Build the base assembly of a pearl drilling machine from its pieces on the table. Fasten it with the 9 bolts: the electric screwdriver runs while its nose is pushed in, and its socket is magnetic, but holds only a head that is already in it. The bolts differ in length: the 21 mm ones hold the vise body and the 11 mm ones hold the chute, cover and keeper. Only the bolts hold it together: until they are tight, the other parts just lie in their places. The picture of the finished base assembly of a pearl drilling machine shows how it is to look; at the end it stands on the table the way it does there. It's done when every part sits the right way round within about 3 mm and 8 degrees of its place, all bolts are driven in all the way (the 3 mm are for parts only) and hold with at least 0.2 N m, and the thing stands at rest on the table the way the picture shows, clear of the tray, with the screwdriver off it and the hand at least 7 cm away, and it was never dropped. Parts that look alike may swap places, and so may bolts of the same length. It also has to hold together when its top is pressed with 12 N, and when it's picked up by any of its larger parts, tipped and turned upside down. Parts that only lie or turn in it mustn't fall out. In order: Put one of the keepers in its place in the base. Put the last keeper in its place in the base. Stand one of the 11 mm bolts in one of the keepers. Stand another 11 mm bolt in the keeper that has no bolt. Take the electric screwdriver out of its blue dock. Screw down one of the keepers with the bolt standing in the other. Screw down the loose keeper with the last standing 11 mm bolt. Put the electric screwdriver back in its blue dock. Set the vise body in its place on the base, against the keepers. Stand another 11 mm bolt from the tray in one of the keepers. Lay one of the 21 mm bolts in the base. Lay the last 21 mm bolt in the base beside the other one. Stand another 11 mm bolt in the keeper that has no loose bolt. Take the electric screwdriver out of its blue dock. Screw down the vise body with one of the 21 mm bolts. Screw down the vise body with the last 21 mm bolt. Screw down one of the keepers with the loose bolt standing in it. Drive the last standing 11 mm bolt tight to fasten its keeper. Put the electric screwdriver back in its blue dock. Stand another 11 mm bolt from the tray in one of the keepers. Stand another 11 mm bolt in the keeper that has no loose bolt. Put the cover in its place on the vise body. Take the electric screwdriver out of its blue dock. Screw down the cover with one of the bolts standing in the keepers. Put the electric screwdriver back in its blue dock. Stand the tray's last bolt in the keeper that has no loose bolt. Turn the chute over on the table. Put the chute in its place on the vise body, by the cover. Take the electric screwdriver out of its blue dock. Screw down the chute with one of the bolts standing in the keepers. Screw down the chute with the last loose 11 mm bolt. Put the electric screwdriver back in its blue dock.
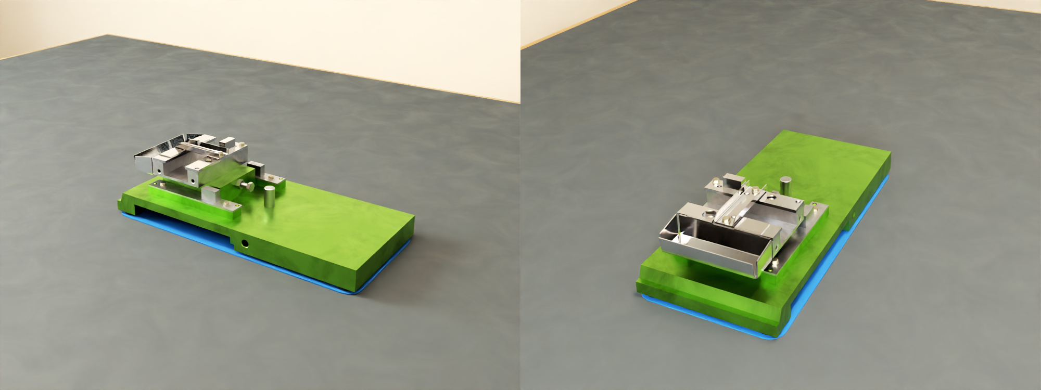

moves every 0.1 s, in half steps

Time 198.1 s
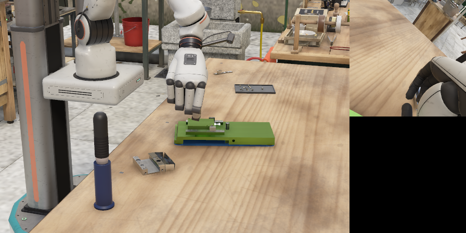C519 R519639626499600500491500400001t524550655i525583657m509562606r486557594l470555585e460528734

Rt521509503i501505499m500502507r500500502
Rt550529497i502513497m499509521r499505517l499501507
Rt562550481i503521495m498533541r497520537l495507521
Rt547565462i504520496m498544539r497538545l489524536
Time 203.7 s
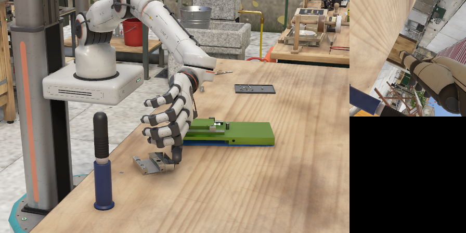C519 R481620554414525455546501411000t591636614i533614649m506620657r481612650l455597629e471568699

R468506484
R454512476
R447512476
R448510478
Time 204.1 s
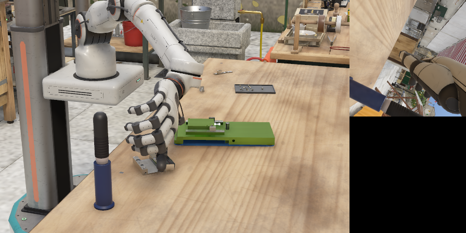C519 R471623549414525456546501411000t591636614i533614649m506620657r481612650l455597629e468570697

R448512478
R448514480
R447512482
R447512486
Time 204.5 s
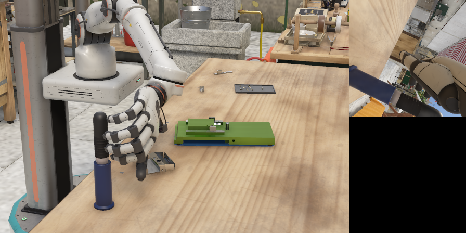C519 R459626545414525456546501411000t591636614i533614649m506620657r481612650l455597629e463571694

R446516490
R451512499498498499500
R458504508
R468498515
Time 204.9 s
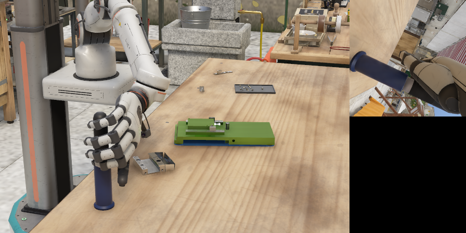C519 R450629545414525455547500412000t591636614i533614649m506620657r481612650l455597629e458568694

R477496519
R489498515
hold
R498498504
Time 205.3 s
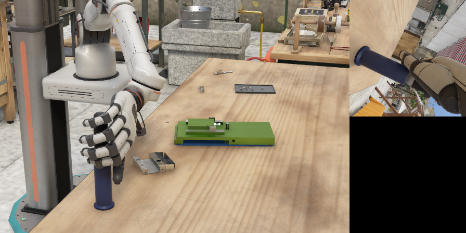C519 R448629547415525455547500412000t591636614i533614649m506620657r481612650l455597629e456564695

hold
hold
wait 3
Ri499487494m500485493r501486493l502489494
Ri499481490m500479489r501481489l502485491
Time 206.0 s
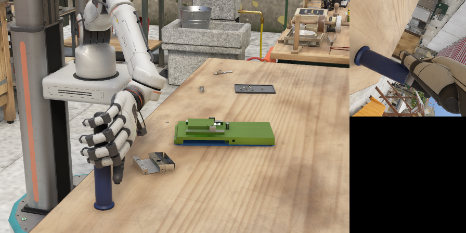C519 R448629547414525455547500412000t591636614i533611647m506615655r481608649l455594627e456564695

Ri499482489m500480488r501482488l502486490
Ri500489492m501483486r501484487l501495496
Ri500503502m501485485r501486486l500504503
Rm500487485r500488485
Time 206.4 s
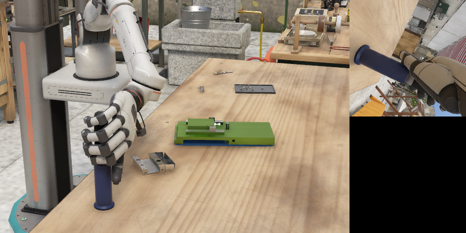C519 R447629546414525456546501411000t591636614i532596639m507589636r483583630l457583620e456565695

Rm500490484r500491485
Rm500500501r500492484
Rm500503504r500491484
Ri500496497m500499499r500500499l500497498
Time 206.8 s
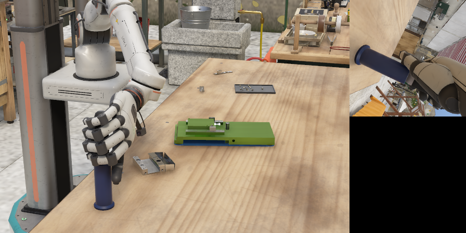C519 R447629547414525456546501411000t591636614i532600642m507583631r483571611l457587623e456564695

Rt499500499i500495497m500498498r500500499
Ri500495496m500498497r500500499l500496497
Rt497501499i500494496m501498496r500499498l500496497
Rt493503499i500494495m500497496r500499497l500496497
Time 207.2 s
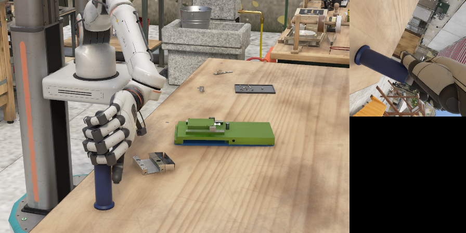C519 R447629547414526456546501411000t590637613i532595638m507581627r483570611l457582619e456565695

Rt491504499i500494495m500497496l501497497
Rt492504499i499495496m500498496r500499497l501497497
Rt495502499m500498496r500499497
R501498503501498498500
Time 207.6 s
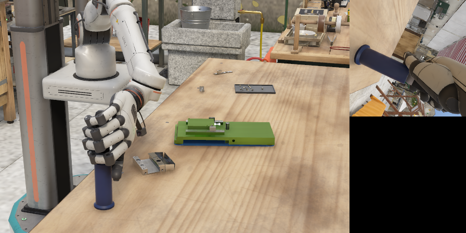C519 R447629547414525456546501411000t580641611i532591636m507577624r483569608l458578616e456565695

R502500501503498499500i500497497m500498497r500499497l500499499
R500500500503498499500i499497497m500498497l500499499
R500498500503498499500t502499501m500498496r500499497
R500498500503498499500t503499501i500497497l500499499
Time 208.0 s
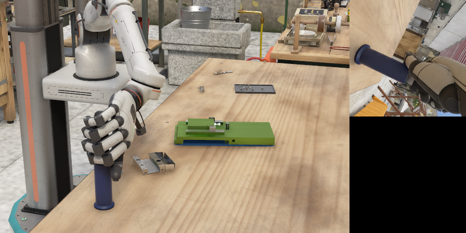C519 R447629546414527457545502411000t580641611i531589635m507575622r483567606l458578615e456565694

R500500500503498499500t507497502i500497497m500498496r500499497l500499499
R501498498503498499500t510496502i500497497l500499499
R501498498503498499500t509496502i500497497m500498496r500499497l500499499
R500498500503498499500t505497501i500497497l500499499
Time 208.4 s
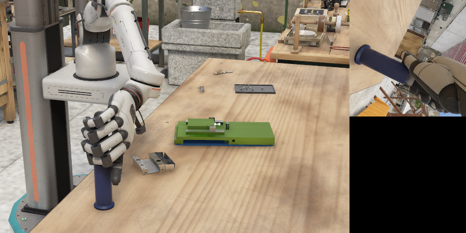C519 R446629545414528457546504411000t590638613i531586633m507573620r483565604l458576613e456566694

R500498500i500497497m500498496r500500497l500499499
Ri500497497r500500497l500499499
Ri500497497r500500497l500499499
Ri500497497m500499496r500500497
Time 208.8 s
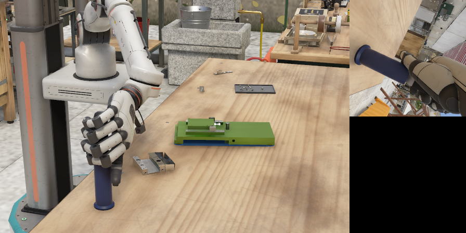C519 R446629545414529457546505411000t590637613i531583632m507571618r483564602l458575612e456566694

Ri500497497m500499496r500500497l500499499
Ri500497497m500499496
Ri500497497m500499496r499500497l500499499
Ri500497497m500499496
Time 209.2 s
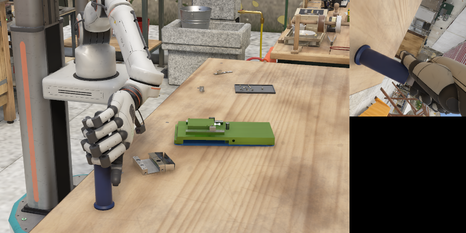C519 R446629545414529457546504411000t590637613i531581631m507569616r483562600l458574611e456567694

Ri500497497m500499496r500500497l501499499
Ri500497497m500499496
Ri500497497m500499496r500500497l500499499
Ri500497497m500499496l500499499
